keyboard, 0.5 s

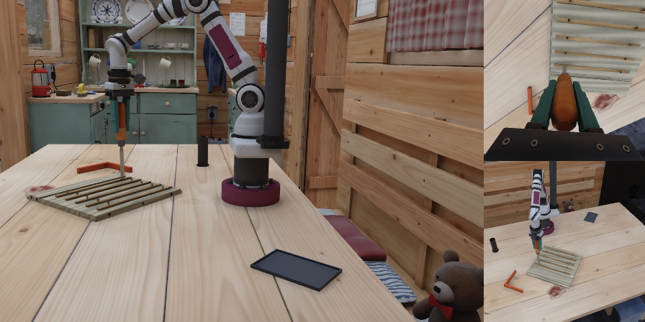R -364 207 1338, 0 100 0, -56 0 -83, 30. Camera 1149, 1 22 98, 100 -2 0

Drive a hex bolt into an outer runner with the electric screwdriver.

> a1 f5 x30
